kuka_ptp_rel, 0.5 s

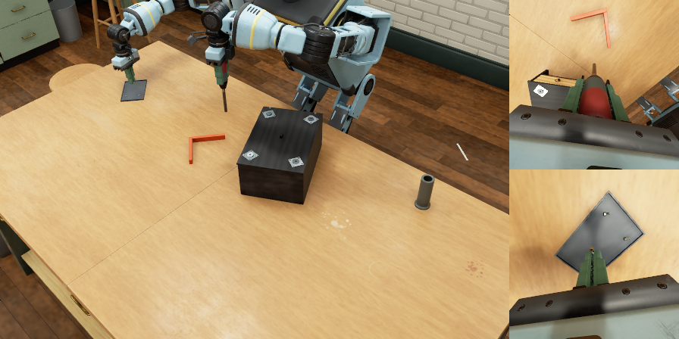R joints 110 69 -88 71 -87 80 -104, 520 -562 46, 0 7 -100, 97 25 2, 2. L joints 141 15 -89 80 -71 100 3, 522 40 302, 1 0 -100, -90 -43 -1, 36. Torso joints 359. Base. Camera 1449 1183 1210, -50 -55 -67, -70 71 -6

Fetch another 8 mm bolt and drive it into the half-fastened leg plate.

R: PTP_REL {A1 -2.58, A2 -0.56, A3 4.97, A4 10.93, A5 10.61, A6 -0.96, A7 12.08}
R: GRIP(0.0)
L: GRIP(0.9)
